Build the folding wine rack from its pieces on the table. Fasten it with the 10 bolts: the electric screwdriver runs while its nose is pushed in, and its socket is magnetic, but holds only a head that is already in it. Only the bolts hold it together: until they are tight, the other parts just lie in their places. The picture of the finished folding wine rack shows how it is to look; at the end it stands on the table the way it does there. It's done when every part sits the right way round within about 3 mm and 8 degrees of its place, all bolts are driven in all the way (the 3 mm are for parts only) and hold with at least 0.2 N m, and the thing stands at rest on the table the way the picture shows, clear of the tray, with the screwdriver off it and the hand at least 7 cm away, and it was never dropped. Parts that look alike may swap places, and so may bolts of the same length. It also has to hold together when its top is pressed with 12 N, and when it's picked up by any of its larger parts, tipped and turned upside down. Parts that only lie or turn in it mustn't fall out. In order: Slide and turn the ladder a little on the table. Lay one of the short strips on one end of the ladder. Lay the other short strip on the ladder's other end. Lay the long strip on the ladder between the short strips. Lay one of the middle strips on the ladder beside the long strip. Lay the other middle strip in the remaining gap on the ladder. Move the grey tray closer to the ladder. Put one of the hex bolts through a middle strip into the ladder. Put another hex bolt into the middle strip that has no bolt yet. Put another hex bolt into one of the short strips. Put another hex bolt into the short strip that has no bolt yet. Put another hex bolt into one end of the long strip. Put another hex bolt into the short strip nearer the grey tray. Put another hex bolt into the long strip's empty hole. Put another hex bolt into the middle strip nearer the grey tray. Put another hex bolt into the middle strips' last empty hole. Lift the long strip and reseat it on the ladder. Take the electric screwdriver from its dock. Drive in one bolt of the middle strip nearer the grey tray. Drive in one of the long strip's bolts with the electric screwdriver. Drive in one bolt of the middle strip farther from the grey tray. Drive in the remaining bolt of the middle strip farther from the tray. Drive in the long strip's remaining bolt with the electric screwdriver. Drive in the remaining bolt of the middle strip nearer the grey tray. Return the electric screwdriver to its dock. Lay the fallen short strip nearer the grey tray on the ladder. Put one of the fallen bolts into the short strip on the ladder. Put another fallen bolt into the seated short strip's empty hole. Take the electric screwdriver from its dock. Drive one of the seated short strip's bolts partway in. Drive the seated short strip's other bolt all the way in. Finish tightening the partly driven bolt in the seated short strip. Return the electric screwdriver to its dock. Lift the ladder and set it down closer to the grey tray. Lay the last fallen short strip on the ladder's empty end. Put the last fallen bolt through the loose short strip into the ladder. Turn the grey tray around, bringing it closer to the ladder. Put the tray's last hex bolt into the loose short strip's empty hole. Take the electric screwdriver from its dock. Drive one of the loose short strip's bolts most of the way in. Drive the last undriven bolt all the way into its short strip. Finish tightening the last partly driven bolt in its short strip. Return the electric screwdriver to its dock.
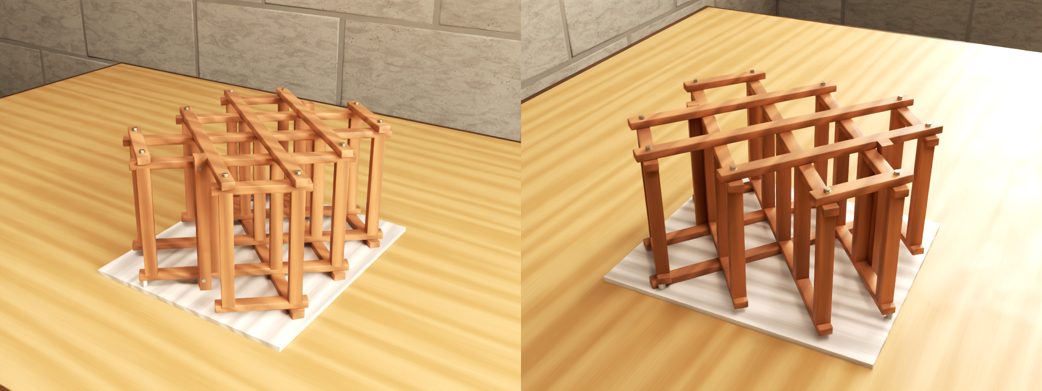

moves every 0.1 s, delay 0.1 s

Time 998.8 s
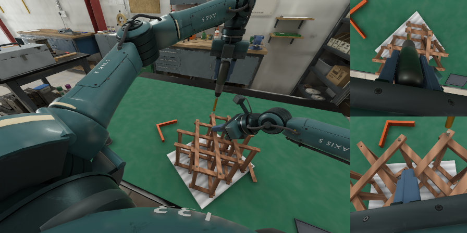C541 R538595341454569556576498565000e603541250 L543551366500600499592499461034e476516338 E537540

hold
hold
L501502501
L501506503
L502509504
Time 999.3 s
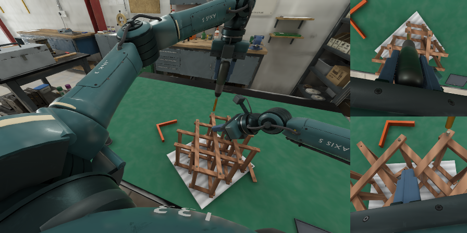C541 R538595341454569556576498565000e603541250 L543551366500600499592499461034e476516338 E537540

L502509504
L502508502
L501507501
L500507501
L500508501
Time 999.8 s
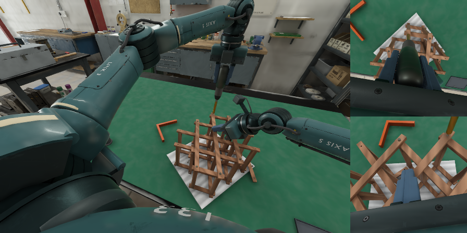C541 R538595341454569556576498565000e603541250 L544555368500600499592499461034e477518339 E537540

hold
hold
hold
hold
L500505501
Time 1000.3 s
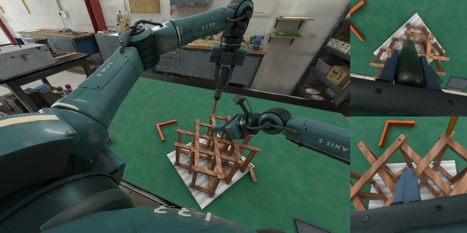C541 R538595341454569556576498565000e603541250 L544556368500600499592499461034e477519339 E537540

hold
L500505501
L500506501
hold
hold
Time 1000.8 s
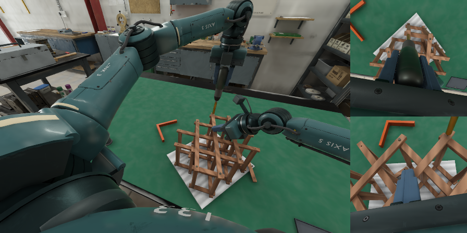C541 R538595341454569556576498565000e603541250 L544556368500600499592499461034e477519339 E537540

hold
L500506501
hold
hold
hold
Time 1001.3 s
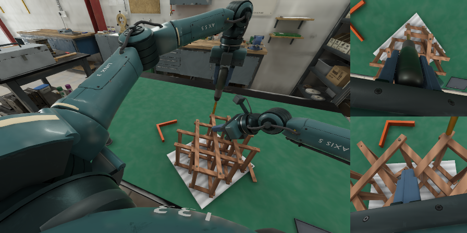C541 R538595341454569556576498565000e603541250 L544557368500600499592499461034e476519339 E537540

hold
L500506501
hold
hold
hold
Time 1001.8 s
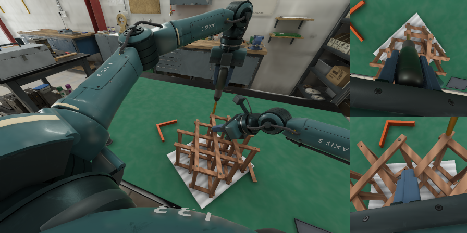C541 R538595341454569556576498565000e603541250 L544557368500600499592499461034e476519339 E537540

hold
hold
hold
Le502512503
hold
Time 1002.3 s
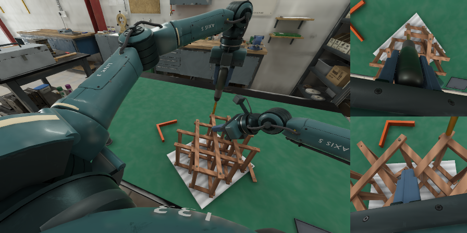C541 R538595341454569556576498565000e603541250 L544557368500600499592499461034e476519339 E537540

hold
L500505501
L500506501
hold
hold
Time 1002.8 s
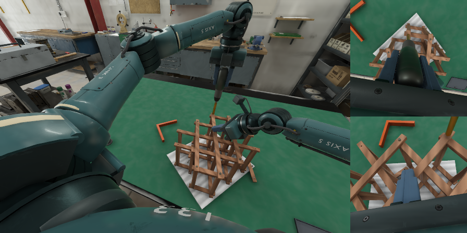C541 R538595341454569556576498565000e603541250 L544557368500600499592499461034e477522340 E537540

hold
L500506501
hold
hold
hold
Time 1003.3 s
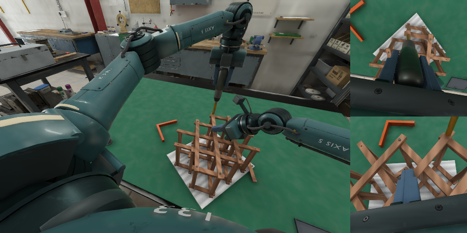C541 R538595341454569556576498565000e603541250 L544557368500600499592499461034e477522340 E537540

hold
L500506501
hold
hold
hold
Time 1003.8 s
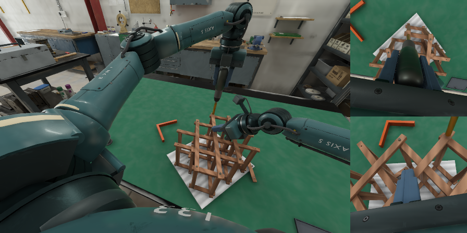C541 R538595341454569556576498565000e603541250 L544558368500600499592499461034e477522340 E537540

L501506501
hold
L500506501
L500506501
hold
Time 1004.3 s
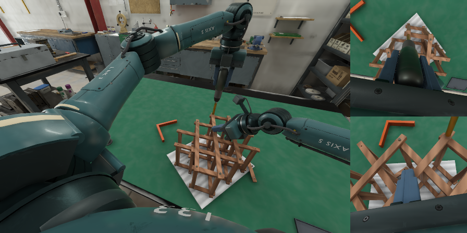C541 R538595341454569556576498565000e603541250 L544558368500600499592500461034e477522340 E537540

hold
hold
L500506501
hold
hold
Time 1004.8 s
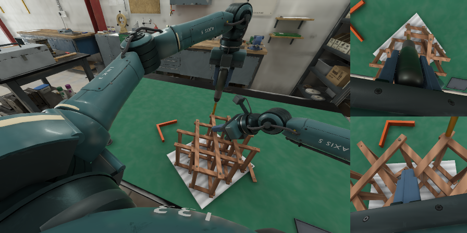C541 R538595341454569556576498565000e603541250 L544558368500600499592500461034e477522340 E537540

hold
L500506501
hold
hold
L501506501
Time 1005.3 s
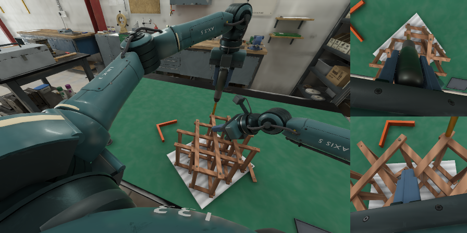C541 R538595341454569556576498565000e603541250 L544558368500600499592499461034e477523340 E537540

hold
L500506501
L500506501
hold
hold
